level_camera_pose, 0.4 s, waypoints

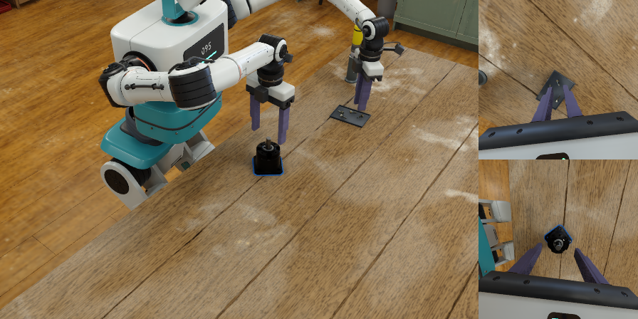R 77 858 1143, 1 100 0, 73 -1 -68, 84. L 384 923 1380, -3 100 0, 16 0 -99, 26. Base. Camera 982, 0 64 77, 100 0 0
R519715536501600500573499432084 L596731595497600500516500401026 B500500500

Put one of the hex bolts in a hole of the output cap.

R519715536500600500573500431084 L596734595497600499534500406026
